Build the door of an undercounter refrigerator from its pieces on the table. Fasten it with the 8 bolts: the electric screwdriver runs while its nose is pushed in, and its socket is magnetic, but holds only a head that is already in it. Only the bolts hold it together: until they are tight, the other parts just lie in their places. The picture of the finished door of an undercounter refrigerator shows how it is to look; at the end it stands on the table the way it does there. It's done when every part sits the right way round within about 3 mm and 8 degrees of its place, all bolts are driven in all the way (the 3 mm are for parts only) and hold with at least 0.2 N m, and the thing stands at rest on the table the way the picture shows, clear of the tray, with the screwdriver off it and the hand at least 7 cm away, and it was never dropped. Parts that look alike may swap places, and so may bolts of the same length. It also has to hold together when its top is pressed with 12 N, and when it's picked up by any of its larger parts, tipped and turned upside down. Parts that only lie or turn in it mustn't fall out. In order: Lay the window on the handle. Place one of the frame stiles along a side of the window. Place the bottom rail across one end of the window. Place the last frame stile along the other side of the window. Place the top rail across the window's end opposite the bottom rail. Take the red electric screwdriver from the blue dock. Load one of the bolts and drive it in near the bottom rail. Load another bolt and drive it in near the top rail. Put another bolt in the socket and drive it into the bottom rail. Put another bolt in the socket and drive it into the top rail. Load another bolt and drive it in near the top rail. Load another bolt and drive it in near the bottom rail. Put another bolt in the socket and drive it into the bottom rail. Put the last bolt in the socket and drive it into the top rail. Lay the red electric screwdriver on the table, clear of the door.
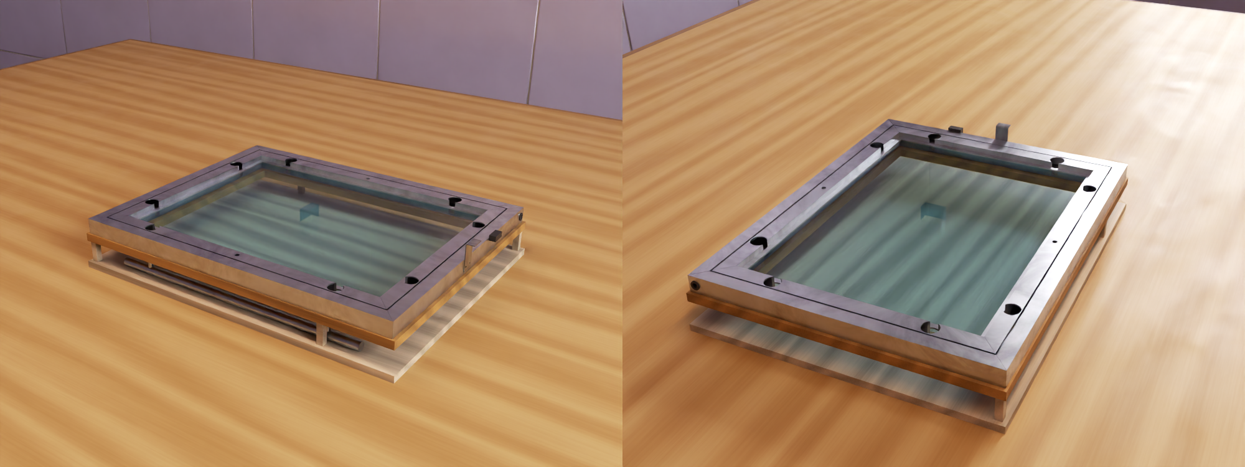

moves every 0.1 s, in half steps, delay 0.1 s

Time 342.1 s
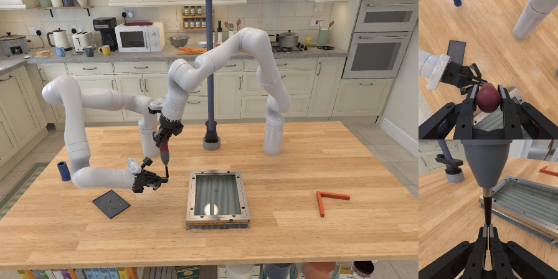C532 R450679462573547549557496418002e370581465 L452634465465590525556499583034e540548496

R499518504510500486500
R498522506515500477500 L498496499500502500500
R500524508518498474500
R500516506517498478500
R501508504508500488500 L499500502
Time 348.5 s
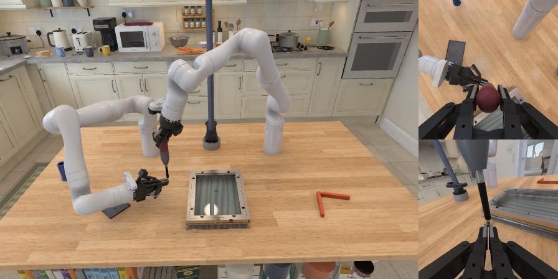C532 R450682462579517558556518419002e367606455 L452634465465590525556499583034e539549496

R500492500
hold
R500496500
R498496499
R498496501
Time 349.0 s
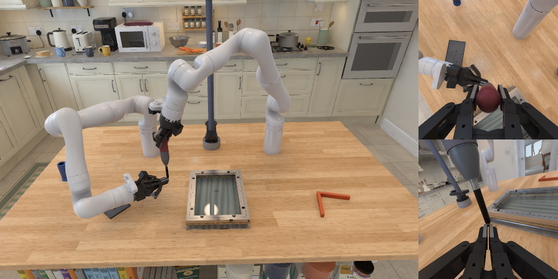C532 R450681462579515559555523420002e368606455 L452634465465590525556499583034e539549496

R499498504495504494500 L500500500500494500500
R499500504488510490500e474496515 L501500498500486500500
R499500502486518490500 L501500498500474500500
R499498502488524492500 L499500498498464499500
R499498502493526496500 L498498499497460497500
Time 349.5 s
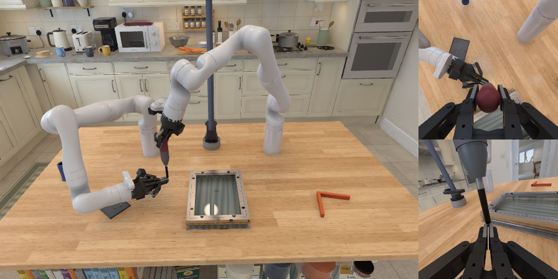C532 R449681463587515548546512412002e360605460 L452634465460590519541499591034e542545500

R499498502496526499500 L498498499497460497500
R499498502498526499500 L501498498498460499500
R499498502498528499500 L499498498499460498500
R499498502498526499500 L498498499497462497500
R499498502498524499500 L500498500496464499500
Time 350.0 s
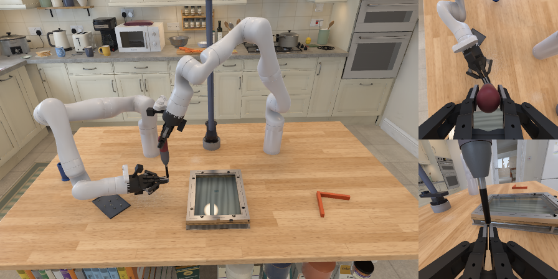C532 R450681464596515525524509403002e348602471 L451634464457590504506499600034e543540511

R499498502498522499500 L501500498498466499500
R499498502496516499500 L499500498499476498500
R498498499490502497500 L500500500498498499500
R501500498489488497500 L502500501498518499500
R501500496487482496500 L502502499500526500500
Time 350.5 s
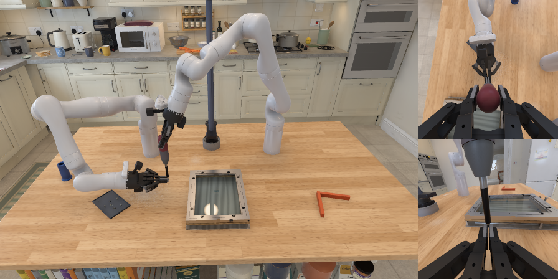C532 R450681464597515517517503401002e343603476 L451634464457590498495500600034e543538514

R501498496489482497500 L501500498500524500500
R501498498492494498500 L502500499500510500500
R500498500496504499500 L503500497500494500500
R499498502500506500500
L500498500
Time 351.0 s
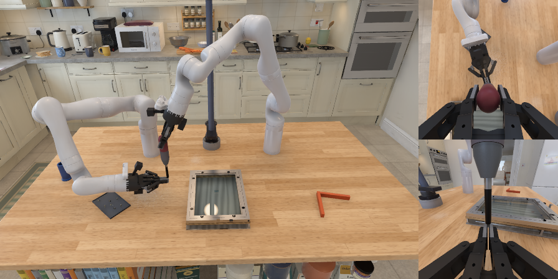C532 R450680464597515521522497402002e344604475 L451634464457590502501499600034e543539512

R498498499
hold
hold
hold
hold
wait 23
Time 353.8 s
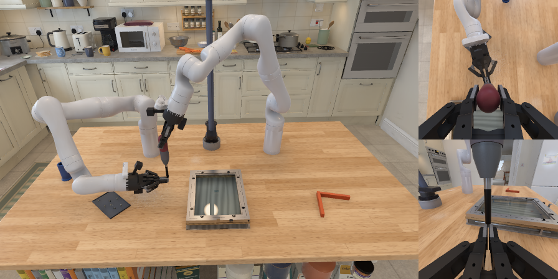C532 R450680463597515521521497402002e344603475 L451634464457590501502499600034e543539512

hold
hold
L500500500
hold
R500500500500500500514 L500498500
R500500500500500500508
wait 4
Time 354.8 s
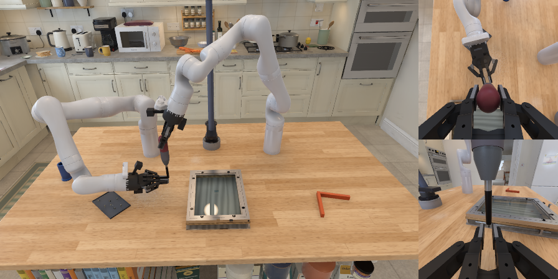C532 R450680463597515521521497402014e344603475 L451634464458591501502499600034e543539512

R498500499
R492500498 L500490500
R483500495e501492502 L501482498
R467500492500502506500 L507472492500502500500
R453498490502504515495 L514472481500504500500
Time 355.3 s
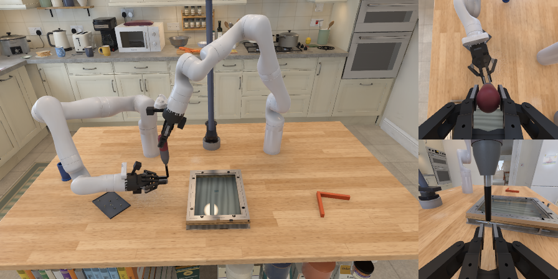C532 R447680463597515521521498402014e344601476 L451632464457590501502500600034e543539513

R437496487502510528500 L524474468499508502500
R425496486503514539500 L534478456501512502500
R419498486504518549500 L547490441502516501500
R416500487503520559500 L555504429502518501500
R416500487504520564500 L560514426502520501500
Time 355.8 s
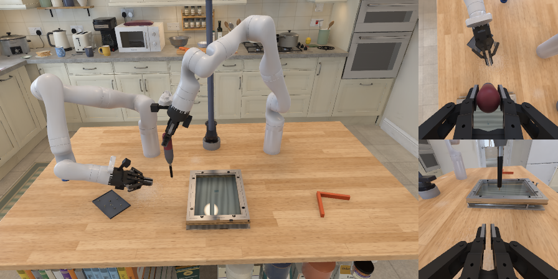C532 R429680459589545510509505401008e351572488 L460627453458590506512499599034e547541504

R416502487505522566500 L560518426500520500500
R416506487505522566500 L557522429500518500500
R416506487504522568500 L551526436500516500500
R420508488504520562500 L541530448500514500500
R428508489504518557500 L531528461500510500500
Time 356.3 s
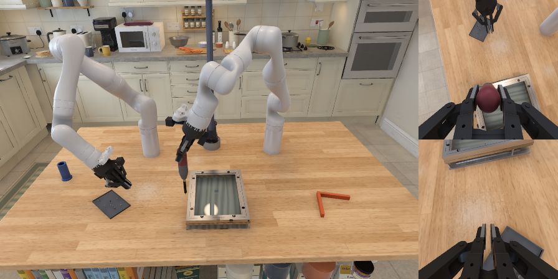C532 R408681456549587499484508402008e378545496 L475633435459590513528499596034e551548488

R432514490503516553500e603464491 L523528473500506500500
R440518490503516551500 L514524481500504500500
R445524494503514545500 L507522490
R458524494502510536500 L503516497
R470524495503506526500 L502508499
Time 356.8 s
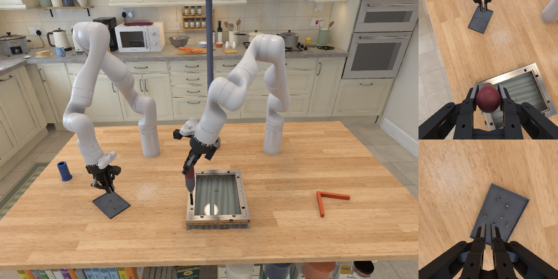C532 R392686454508600497468500405008e400540492 L479640429460590516533498594034e551552483

R486522498502504515500
R496516501
R499508502
hold
hold
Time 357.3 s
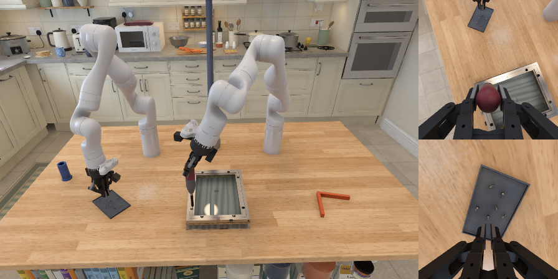C532 R389690453499600497466497406008e403542489 L479641429460590516533498594034e551552483

hold
R500502500
hold
hold
hold
hold
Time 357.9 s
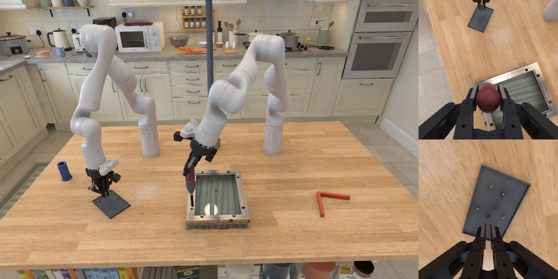C532 R389690453499600498466497406008e403542488 L479641429460590516533498594034e551552483

hold
hold
hold
hold
hold
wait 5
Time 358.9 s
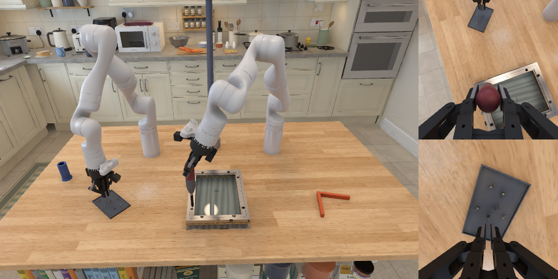C532 R389690453499600498466497406008e403542488 L479641429460590516533498594034e551552483

hold
hold
hold
hold
hold
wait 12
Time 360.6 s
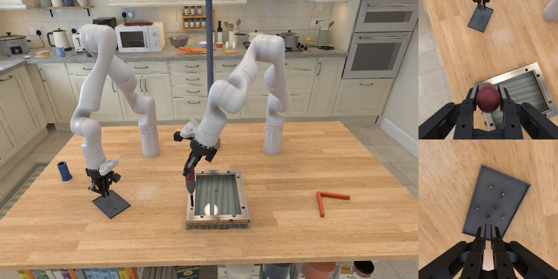C532 R389690453499600498466497406008e403542488 L479641429460590516533498594034e551552483

hold
hold
hold
hold
hold
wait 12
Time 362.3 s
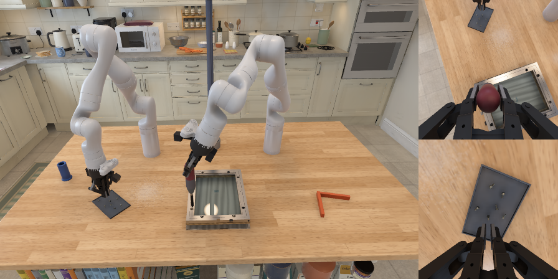C532 R389690453499600498466497406008e403542488 L479641429460590516533498594034e551552483

hold
hold
hold
hold
hold
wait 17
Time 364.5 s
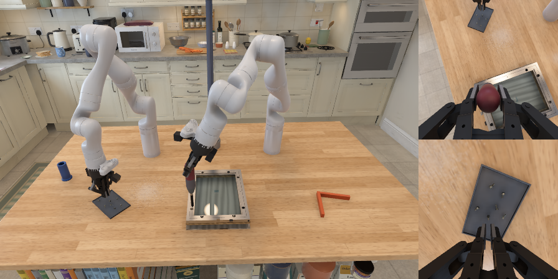C532 R389690453499600498466497406008e403542488 L479641429460590516533498594034e551552483

hold
hold
hold
hold
hold
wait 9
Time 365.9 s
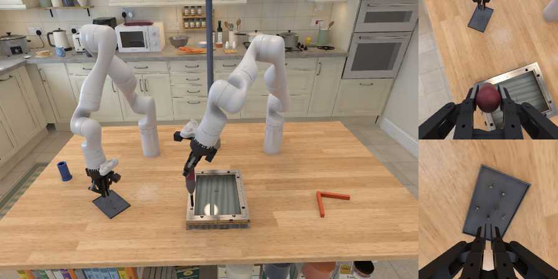C532 R389690453499600498466497406008e403542488 L479641429460590516533498594034e551552483

hold
hold
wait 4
R500504500 L500500500
R500508500 L498502499
R500516500 L498508501
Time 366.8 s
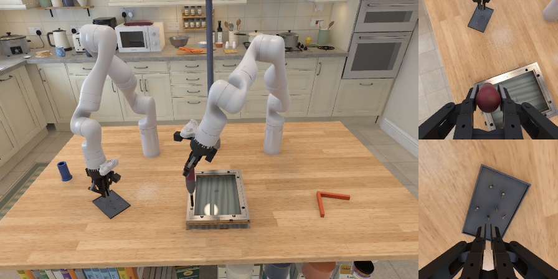C532 R389690453499600498466497406008e403543488 L479641429460590515533498594034e551552483

R500522500 L496512501
R500522500 L496514501
R500518500 L498510499
R500512500 L500508500
R500510500 L500508500
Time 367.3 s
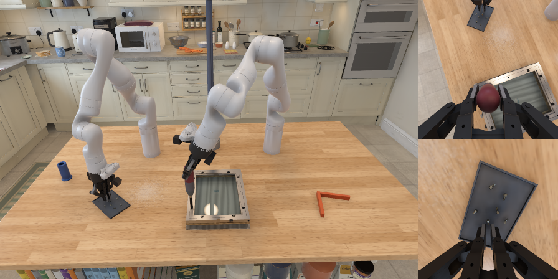C532 R389695453499600498466497406008e401545484 L478645429460590516533498594034e550553482

R498506499 L500506500
R500506500 L500504500
hold
hold
R500502500
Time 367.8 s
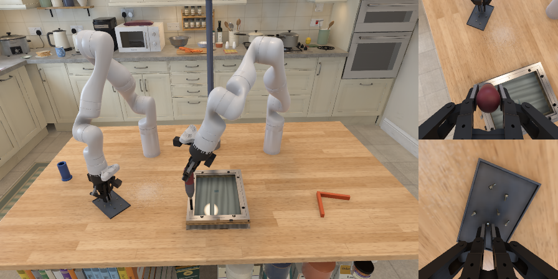C532 R389697453499600497466497406008e401546483 L478646429460590516533498594034e550553482

R500502500500500500495
hold
hold
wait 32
L501500498
L501504498
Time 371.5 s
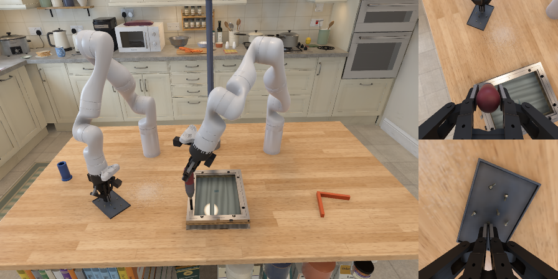C532 R389697453499600497466497406002e401546483 L478646429460590516533498594034e550553482

L500510500
L502516501
L500514500
L500516500
L500520500
